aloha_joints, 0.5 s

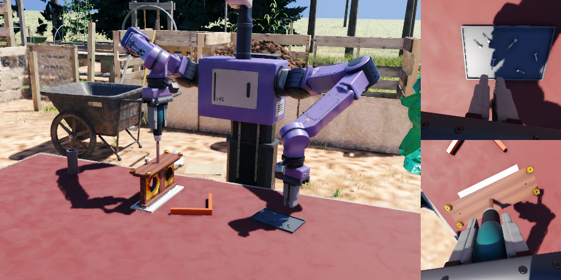R joints 124 26 62 89 91 96 -56, 524 -100 264, 1 0 -100, 98 -18 1, 35. L joints 124 58 30 105 -59 -70 -146, 465 350 62, -3 1 -100, -34 -94 0, 11. Torso joints 719. Base. Camera 1642 650 593, -86 -43 -27, -45 89 2
[2.170, 1.012, 0.518, 1.836, -1.036, -1.215, -2.551, 0.12, 2.161, 0.457, 1.081, 1.559, 1.597, 1.677, -0.972, 0.37, 0.719, 0.000, 0.000, 0.000]

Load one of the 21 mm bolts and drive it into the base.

[2.167, 1.008, 0.520, 1.832, -1.032, -1.216, -2.553, 0.12, 2.151, 0.456, 1.077, 1.555, 1.597, 1.671, -0.974, 0.26, 0.719, 0.000, 0.000, 0.000]
